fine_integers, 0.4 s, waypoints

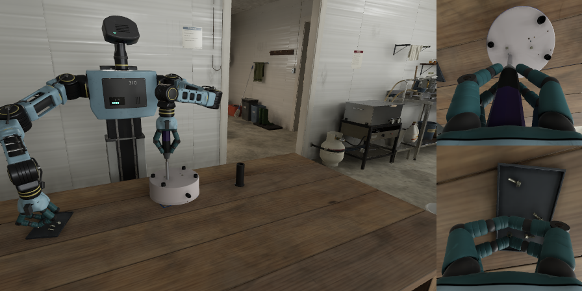R 487 -356 774, -18 3 -98, 19 98 0, 0, tips 19 -6 107, 19 5 106, -19 6 107, -19 -5 107. L 466 101 990, -1 -4 -100, 21 98 -4, 20, tips 18 18 131, 19 -18 131, -19 -19 131, -19 18 131. Base. Camera 1443 -146 1320, -86 42 -30, 43 90 2
48711,-35578,77374,-2853,-29399,-236,0,1858,-582,10662,1857,459,10591,-1857,559,10694,-1857,-547,10714,46602,10074,98963,-3373,-31215,582,1993,1830,1791,13090,1857,-1822,13126,-1857,-1856,13120,-1857,1793,13098,0,0,0

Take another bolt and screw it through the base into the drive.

48731,-35596,77374,-2849,-29398,-239,0,1858,-55,10253,1857,-338,9969,-1857,-394,9909,-1857,427,9927,46607,10011,98750,-2439,-31338,88,2001,1829,1775,13062,1857,-1860,13133,-1857,-1903,13124,-1857,1848,13107,-8,-4,0
